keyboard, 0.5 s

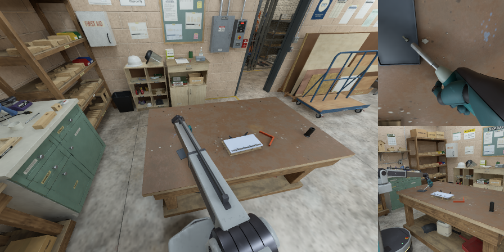R 54 809 788, 93 36 -5, -32 88 35, 0, tips 36 65 102, 19 32 73, 5 28 74, -9 26 68, -20 27 67. Base. Camera 872, 0 67 74, 100 0 0

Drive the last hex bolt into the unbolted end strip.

> a5 f8 s16 q1 index 0 -1 0
